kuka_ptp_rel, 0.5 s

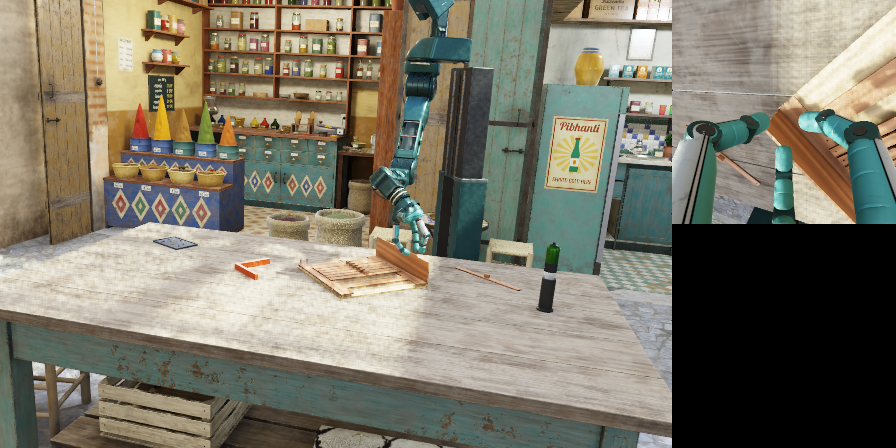R joints -59 24 75 52 -79 119, 213 464 126, -26 15 -95, 49 -83 -26, 34, tips 0 -25 152, 22 13 152, -22 13 152. Torso joints 745. Base. Camera 796 2104 605, -19 -95 -23, -98 18 5

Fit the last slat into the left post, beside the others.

PTP_REL {A1 -16.33, A2 0.41, A3 -0.62, A4 -6.38, A5 -0.76, A6 -5.46}
